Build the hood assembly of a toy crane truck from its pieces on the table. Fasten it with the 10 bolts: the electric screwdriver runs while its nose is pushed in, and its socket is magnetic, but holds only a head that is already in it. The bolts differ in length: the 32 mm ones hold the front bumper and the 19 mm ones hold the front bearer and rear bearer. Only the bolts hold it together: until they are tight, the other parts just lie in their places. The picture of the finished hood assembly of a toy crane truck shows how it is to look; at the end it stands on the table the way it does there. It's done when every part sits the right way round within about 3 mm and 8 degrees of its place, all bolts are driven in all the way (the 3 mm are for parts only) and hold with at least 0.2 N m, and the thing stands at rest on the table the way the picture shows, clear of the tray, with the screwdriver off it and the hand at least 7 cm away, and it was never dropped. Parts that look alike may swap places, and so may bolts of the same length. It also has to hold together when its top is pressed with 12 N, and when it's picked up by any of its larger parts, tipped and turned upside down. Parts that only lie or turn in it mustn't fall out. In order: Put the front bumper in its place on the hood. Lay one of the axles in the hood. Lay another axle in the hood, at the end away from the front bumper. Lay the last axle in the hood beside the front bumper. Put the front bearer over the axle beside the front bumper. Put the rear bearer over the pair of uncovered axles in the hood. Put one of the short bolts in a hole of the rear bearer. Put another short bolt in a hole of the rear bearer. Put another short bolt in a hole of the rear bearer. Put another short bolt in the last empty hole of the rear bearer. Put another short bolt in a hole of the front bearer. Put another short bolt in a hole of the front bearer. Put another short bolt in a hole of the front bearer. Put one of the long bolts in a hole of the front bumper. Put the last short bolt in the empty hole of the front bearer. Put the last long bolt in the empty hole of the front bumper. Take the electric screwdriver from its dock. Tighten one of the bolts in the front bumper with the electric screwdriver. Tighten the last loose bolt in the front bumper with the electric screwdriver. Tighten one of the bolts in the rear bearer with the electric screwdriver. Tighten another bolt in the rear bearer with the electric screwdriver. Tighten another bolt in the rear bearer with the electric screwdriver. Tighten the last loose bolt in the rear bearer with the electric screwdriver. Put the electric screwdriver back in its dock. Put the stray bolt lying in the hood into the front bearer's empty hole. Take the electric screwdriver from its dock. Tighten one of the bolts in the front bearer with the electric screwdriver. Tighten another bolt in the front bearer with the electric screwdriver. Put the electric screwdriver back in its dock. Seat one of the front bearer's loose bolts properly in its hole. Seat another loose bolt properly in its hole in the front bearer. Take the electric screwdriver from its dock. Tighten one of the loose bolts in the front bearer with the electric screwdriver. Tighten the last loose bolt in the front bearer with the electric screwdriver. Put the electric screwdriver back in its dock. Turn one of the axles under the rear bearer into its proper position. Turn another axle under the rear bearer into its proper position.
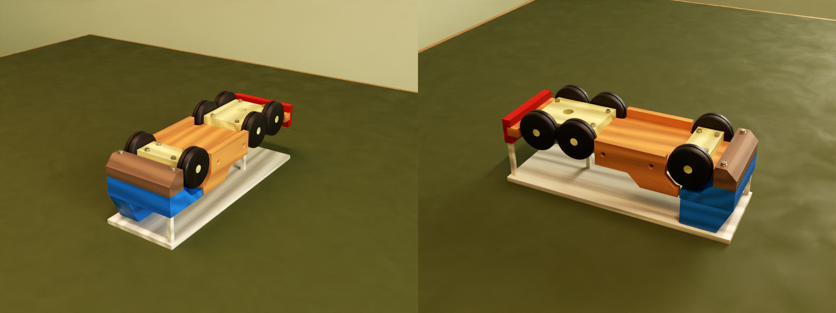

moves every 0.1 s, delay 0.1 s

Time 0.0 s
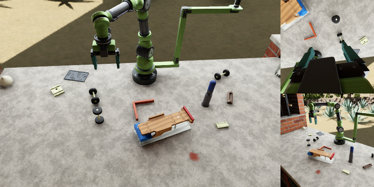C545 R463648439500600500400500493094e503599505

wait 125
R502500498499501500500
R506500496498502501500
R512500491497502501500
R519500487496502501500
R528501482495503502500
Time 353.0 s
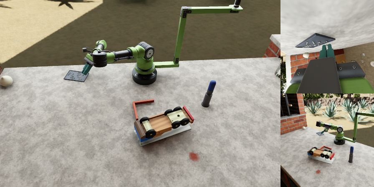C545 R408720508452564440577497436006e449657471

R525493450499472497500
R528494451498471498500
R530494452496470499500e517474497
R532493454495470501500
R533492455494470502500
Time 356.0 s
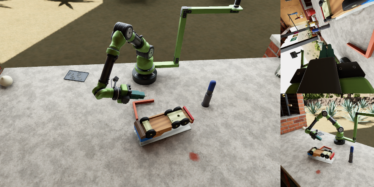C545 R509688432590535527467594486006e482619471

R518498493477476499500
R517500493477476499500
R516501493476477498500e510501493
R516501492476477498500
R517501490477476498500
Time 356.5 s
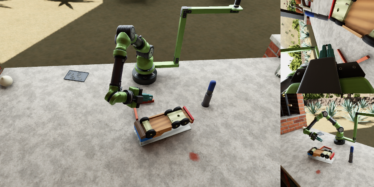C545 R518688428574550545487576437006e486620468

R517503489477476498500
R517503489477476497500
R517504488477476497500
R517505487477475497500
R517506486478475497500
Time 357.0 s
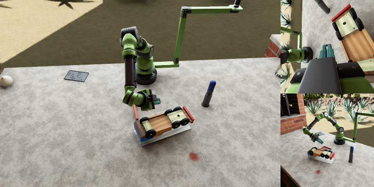C545 R526690422556566550522547414006e490621465

R518508486478475497500
R519511486478476497500
R520514486478476497500
R516517488482480498500
R511519491488486499500
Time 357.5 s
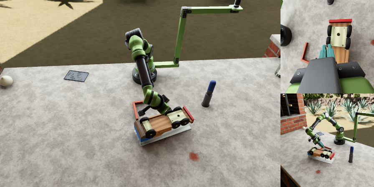C545 R537697414537583541565508424006e496623461

R507518495493493499500
R503513498
R500507500
R499503500500500500500
hold
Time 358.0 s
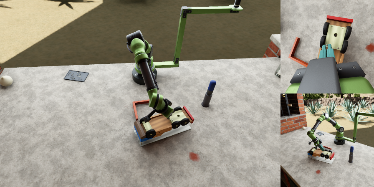C545 R538703413536585538570503428006e497624460

hold
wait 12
R499501500499500501500
R499502500
hold
hold
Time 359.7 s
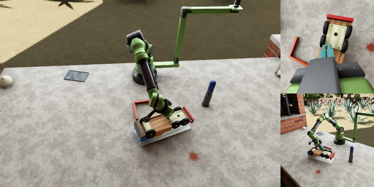C545 R538703413535586537570503428006e497624460

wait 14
R500501500
R500502500
R500503501
R500504500
R499503500
R499504500
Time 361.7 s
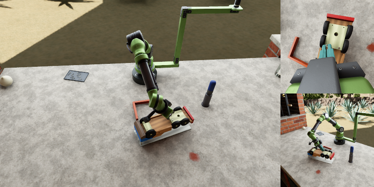C545 R538704413535586538570503428006e497624460

hold
hold
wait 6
R499503500
R499502500
R499501500
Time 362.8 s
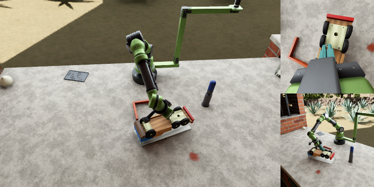C545 R538704413536586538569503428006e497624460

R499499500
hold
hold
hold
hold
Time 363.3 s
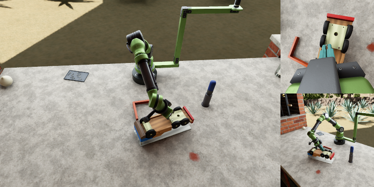C545 R538704413535586537570503428006e497624460

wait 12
R500499500
R500499500501501499500
R500498500502500498500
R500498499502500498500
R500499499501500498500
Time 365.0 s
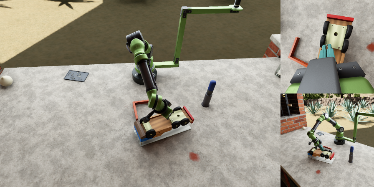C545 R538703413536585539569503428006e496625459

hold
hold
hold
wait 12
R500501500
R500502500
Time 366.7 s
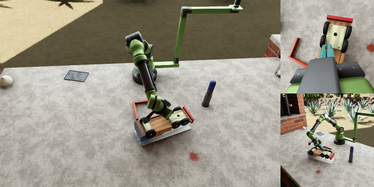C545 R538703413538584539569502428006e496625459

R500503500
R500503500
R500503500
R500503500
R500504500
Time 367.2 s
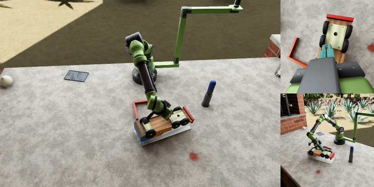C545 R538705413538584539569502428006e496626459

R500504500
hold
hold
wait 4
R500500500501500500515
R500500500501500500504
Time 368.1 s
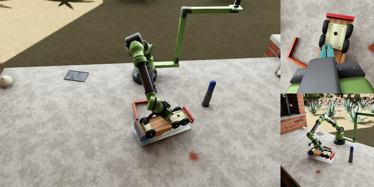C545 R538706413538584539569503428006e496626458

R500500500500500500500
hold
hold
hold
hold
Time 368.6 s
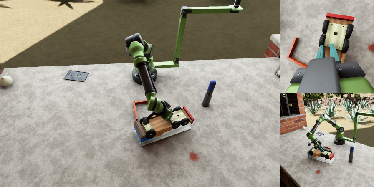C545 R538706413538584539569503428021e496626458

hold
hold
hold
hold
hold
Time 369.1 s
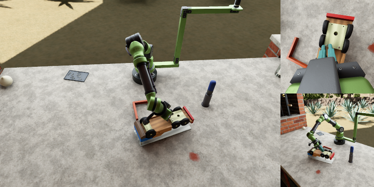C545 R538706413538584539569503428010e496626458

hold
hold
hold
hold
hold
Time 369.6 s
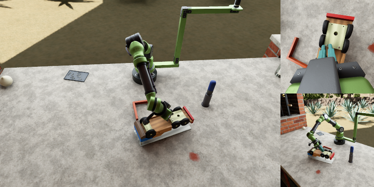C545 R538706413538584539569503428010e496626458

hold
hold
hold
hold
hold
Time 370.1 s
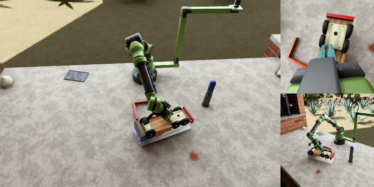C545 R538706413538584539569503428010e496626458

hold
hold
hold
hold
hold
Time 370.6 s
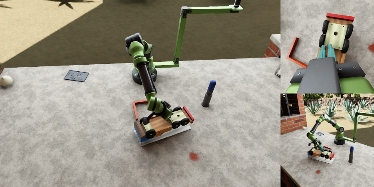C545 R538706413538584539569503428010e496626458

hold
hold
hold
hold
hold
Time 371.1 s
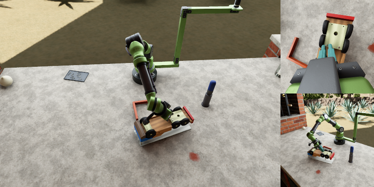C545 R538706413538584539569503428010e496626458

hold
hold
hold
hold
hold
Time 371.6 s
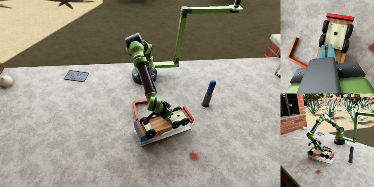C545 R538706413538584539569503428010e496626458

hold
hold
hold
hold
hold
